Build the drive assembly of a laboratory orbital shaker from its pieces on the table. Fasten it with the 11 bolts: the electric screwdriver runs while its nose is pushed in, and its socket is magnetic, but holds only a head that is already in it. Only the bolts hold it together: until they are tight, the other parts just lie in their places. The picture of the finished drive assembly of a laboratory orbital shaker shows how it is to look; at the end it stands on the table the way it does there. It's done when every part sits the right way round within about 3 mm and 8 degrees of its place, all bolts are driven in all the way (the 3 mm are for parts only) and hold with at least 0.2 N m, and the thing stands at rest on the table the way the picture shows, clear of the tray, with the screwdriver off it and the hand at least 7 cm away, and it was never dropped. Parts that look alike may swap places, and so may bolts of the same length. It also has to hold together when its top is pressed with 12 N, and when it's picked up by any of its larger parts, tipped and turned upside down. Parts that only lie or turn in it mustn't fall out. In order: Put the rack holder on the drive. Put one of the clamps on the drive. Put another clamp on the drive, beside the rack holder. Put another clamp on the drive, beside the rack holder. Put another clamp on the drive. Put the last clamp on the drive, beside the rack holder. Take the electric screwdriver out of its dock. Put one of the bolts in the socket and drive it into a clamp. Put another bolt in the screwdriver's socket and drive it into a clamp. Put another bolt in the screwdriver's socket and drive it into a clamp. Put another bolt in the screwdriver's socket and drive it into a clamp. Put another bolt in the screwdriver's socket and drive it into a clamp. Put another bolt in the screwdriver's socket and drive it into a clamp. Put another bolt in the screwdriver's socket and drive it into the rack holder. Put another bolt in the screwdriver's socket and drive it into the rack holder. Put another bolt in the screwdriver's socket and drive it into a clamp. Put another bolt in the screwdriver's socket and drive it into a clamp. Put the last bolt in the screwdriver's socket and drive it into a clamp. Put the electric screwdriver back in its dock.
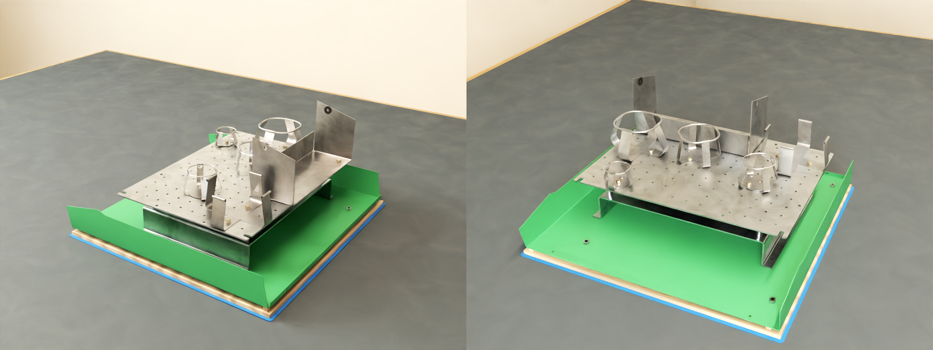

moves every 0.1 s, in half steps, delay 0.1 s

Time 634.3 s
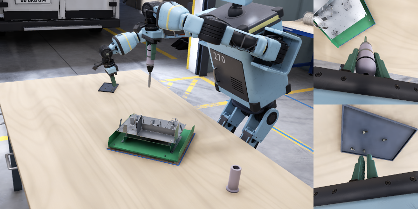C523 R448690765524597510463500593007e503606779 L500612653502600500454501589036e560567606

hold
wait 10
R500502502500496500500
R498506502500492500500
R498510502500486500500
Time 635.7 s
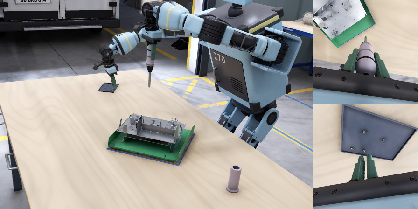C523 R448690766524597510461500592007e503606779 L500612653502600500454501589036e560567606

R500512502500482500500
R500512500500488500500
R500508498500494500500
R498506498
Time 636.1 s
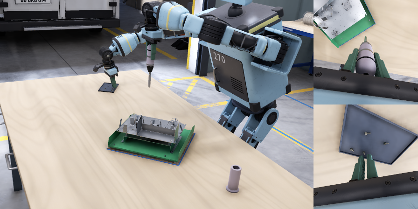C523 R447693766523597512452500588007e502607778 L500612653502600500454501589036e560567606

R498506500
R500504500
hold
R502500500500500500503
